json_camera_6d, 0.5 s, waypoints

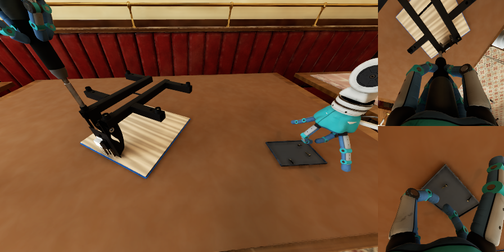R 392 53 400, -1 75 67, -100 4 -6, 15, tips 0 -14 112, 96 0 108, 0 14 111, -92 0 112. L -285 -169 231, 4 74 67, 96 17 -24, 22, tips 0 17 122, 17 0 123, 0 -18 122, -18 0 123. Base. Head 12 42. Camera 1115, 0 -74 -67
{"right": {"position": [0.392, 0.053, 0.400], "rotation": [0.073, 0.665, -0.744, -0.997, 0.044, -0.058], "gripper": 0.015, "thumb": [0.000, -0.014, 0.112], "index": [0.096, 0.000, 0.108], "middle": [0.000, 0.014, 0.111], "ring": [-0.092, 0.000, 0.112]}, "left": {"position": [-0.285, -0.169, 0.231], "rotation": [0.291, -0.653, 0.699, 0.956, 0.170, -0.239], "gripper": 0.022, "thumb": [0.000, 0.017, 0.122], "index": [0.017, 0.000, 0.123], "middle": [0.000, -0.018, 0.122], "ring": [-0.018, 0.000, 0.123]}, "base": [0.000, 0.000, 0.000], "head": [0.211, 0.733]}

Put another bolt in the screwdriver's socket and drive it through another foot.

{"right": {"position": [0.392, 0.053, 0.400], "rotation": [0.073, 0.664, -0.744, -0.997, 0.044, -0.059], "gripper": 0.015, "thumb": [0.000, -0.014, 0.112], "index": [0.096, 0.000, 0.108], "middle": [0.000, 0.013, 0.111], "ring": [-0.096, 0.000, 0.108]}, "left": {"position": [-0.284, -0.166, 0.233], "rotation": [0.290, -0.654, 0.698, 0.956, 0.170, -0.238], "gripper": 0.007, "thumb": [-0.001, -0.012, 0.101], "index": [-0.023, -0.003, 0.090], "middle": [-0.002, 0.022, 0.086], "ring": [0.024, -0.003, 0.087]}, "base": [0.000, 0.000, 0.000], "head": [0.213, 0.732]}
